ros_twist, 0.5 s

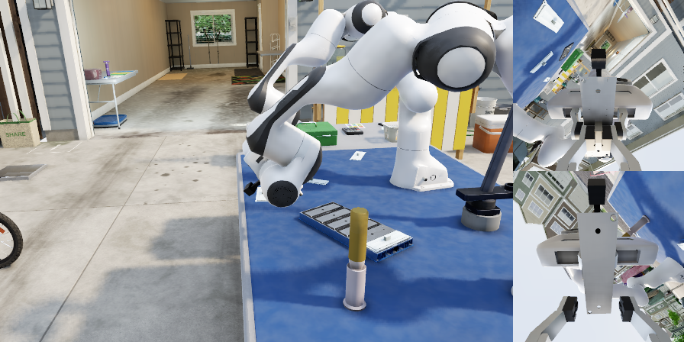R 590 -101 991, 0 100 0, -71 0 -71, 47. L 610 -67 972, -1 -100 -2, 70 -2 72, 7. Camera 710 1048 1322, -5 -94 -33, -100 6 -3

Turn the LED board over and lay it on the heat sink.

right_twist: {linear: {x: -0.025, y: -0.166, z: -0.013}, angular: {x: -0.55, y: 0.08, z: -0.01}}
right_gripper: {position: 0.047}
left_twist: {linear: {x: -0.007, y: 0.049, z: -0.004}, angular: {x: 0.06, y: -0.12, z: 0.00}}
left_gripper: {position: 0.005}
